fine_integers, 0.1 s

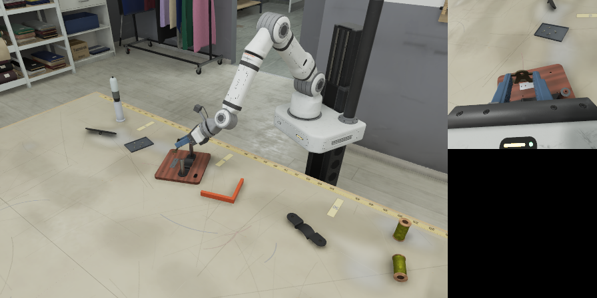R 700 5 128, 64 -53 -56, -69 -71 -12, 35. Base. Camera 1079 1075 844, -40 -73 -55, -88 47 0
69985,544,12817,23481,-10434,13141,3544,0,0,0

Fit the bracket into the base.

70655,-623,10259,23447,-8820,13156,0,0,0,0
